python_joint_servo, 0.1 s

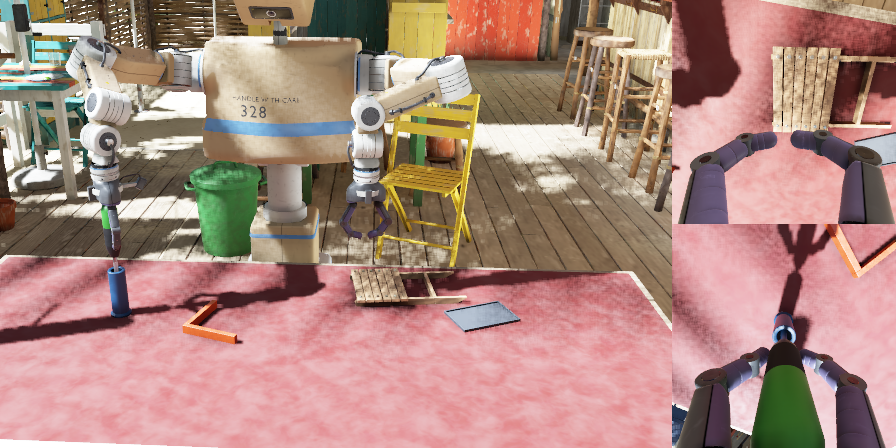R joints 110 30 -129 77 -64 22 107, 470 -331 186, 1 1 -100, 86 50 1, 28, tips 0 -23 146, 0 22 146. L joints 102 33 -114 115 -70 1 92, 345 234 152, 0 0 -100, -19 98 0, 12, tips 0 15 130, 0 -14 131. Torso joints 533. Base. Camera 1935 248 828, -93 -5 -37, -5 100 0
right.servo_j([1.917, 0.525, -2.250, 1.352, -1.111, 0.388, 1.863])
right.gripper.move(0.028)
right.move_thumb(0.000, -0.023, 0.146)
right.move_index(0.000, 0.022, 0.146)
left.servo_j([1.781, 0.568, -1.983, 2.014, -1.223, 0.018, 1.604])
left.gripper.move(0.012)
left.move_thumb(0.000, 0.015, 0.130)
left.move_index(0.000, -0.014, 0.131)
torso.move(0.533)
base.move(0.000, 0.000, 0.000)

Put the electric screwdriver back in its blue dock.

right.servo_j([1.849, 0.539, -2.201, 1.337, -1.113, 0.330, 1.848])
right.gripper.move(0.013)
right.move_thumb(0.000, -0.001, 0.138)
right.move_index(0.000, -0.008, 0.132)
left.servo_j([1.791, 0.570, -1.979, 2.020, -1.228, 0.027, 1.608])
left.gripper.move(0.013)
torso.move(0.530)
